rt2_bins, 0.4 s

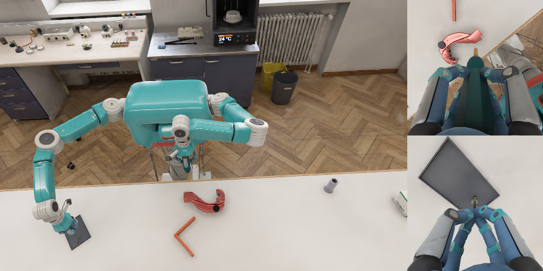R 539 -447 845, 1 4 -100, 77 64 3, 0, tips 0 -6 123, 7 0 123, 0 6 123, -6 0 123. L 347 102 1087, 2 0 -100, 6 -100 0, 23, tips 0 19 122, 18 0 123, 0 -18 122, -18 0 122. Base. Camera 956 196 1930, -67 -1 -74, 2 100 -4

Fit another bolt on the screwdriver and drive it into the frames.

0 114 159 137 150 105 216 255 128 130 126 124 128 125 128 124 125 132 128 124 128 128 128 128 128 128 238 128 128 129 128 128 128 128 128 128 128 128 128 128 128 128
